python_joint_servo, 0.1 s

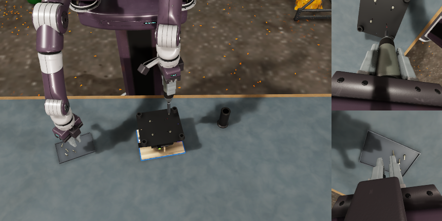R joints 5 65 21 66 2 28 -62, 525 -227 72, 0 2 -100, 82 -57 -1, 14. L joints -8 38 -7 113 -1 37 116, 452 135 298, -1 1 -100, -95 -30 1, 35. Torso joints 813. Base. Camera 1145 117 1101, -59 1 -81, 2 100 -1
right.servo_j([0.092, 1.140, 0.362, 1.146, 0.034, 0.495, -1.085])
right.gripper.move(0.014)
left.servo_j([-0.141, 0.662, -0.127, 1.978, -0.013, 0.638, 2.031])
left.gripper.move(0.035)
torso.move(0.813)
base.move(0.000, 0.000, 0.000)

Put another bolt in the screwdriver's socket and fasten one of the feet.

right.servo_j([0.105, 1.213, 0.336, 1.077, 0.009, 0.518, -1.097])
left.servo_j([-0.141, 0.660, -0.129, 1.977, -0.013, 0.641, 2.031])
left.gripper.move(0.026)
